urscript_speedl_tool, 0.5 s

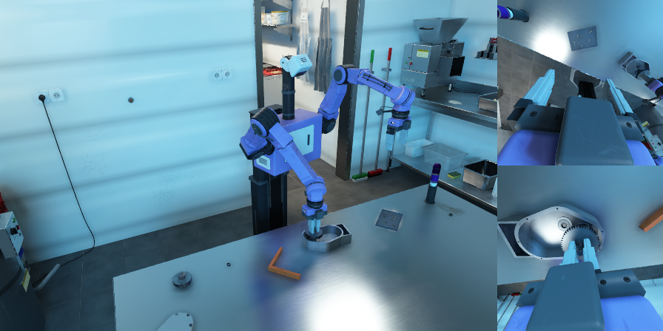R 236 884 1192, 0 100 0, -93 1 -37, 15. L 614 581 1370, 0 100 -1, -79 -1 -61, 94. Base. Camera 964, -2 43 90, 100 5 0

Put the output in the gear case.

speedl(in_tool([-0.001, 0.009, 0.022, 0.00, 0.00, 0.00]), a=5) # right
rq_move(255) # right
speedl(in_tool([0.000, 0.000, 0.000, 0.00, 0.00, 0.00]), a=5) # left
rq_move(0) # left
set_base([0.000, 0.000, 0.000])
